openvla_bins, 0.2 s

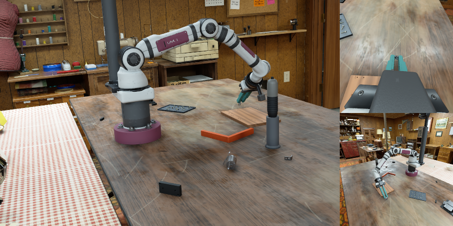R 314 -58 1806, -18 47 86, 95 -14 27, 11. Camera 450, -7 -97 -25

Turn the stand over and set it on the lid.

128 132 129 129 127 127 28
